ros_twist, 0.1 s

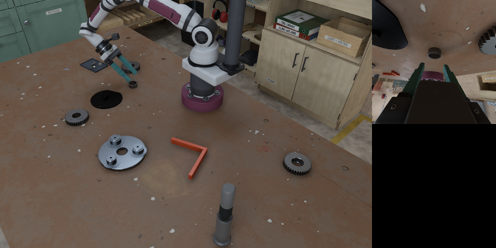R 159 -274 53, -36 61 -71, -87 -50 0, 50. Camera 737 746 758, -50 -57 -65, -75 66 0

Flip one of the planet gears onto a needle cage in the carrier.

twist: {linear: {x: -0.013, y: -0.028, z: 0.001}, angular: {x: -0.14, y: -0.09, z: -0.01}}
gripper: {position: 0.044}
